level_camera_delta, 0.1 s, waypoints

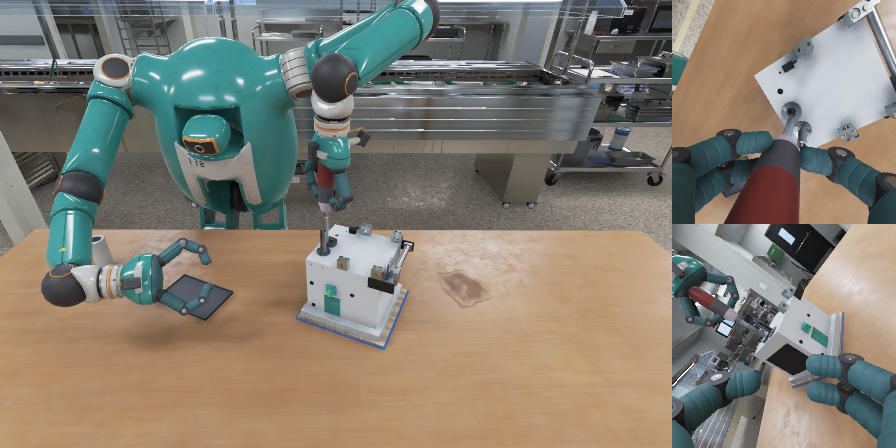R -228 447 530, 97 7 22, 8 79 -61, 34, tips 0 -26 130, 12 25 131, -12 25 131. L -15 350 632, -5 99 12, 53 13 -84, 21, tips 0 19 129, 12 -17 130, -12 -21 129. Base. Camera 607, 0 54 84, 100 0 0

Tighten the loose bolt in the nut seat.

R500500501500500500499t500500500i500500500m500500500 L500503500501500500485t500489493i500510494m500511495 B500500500
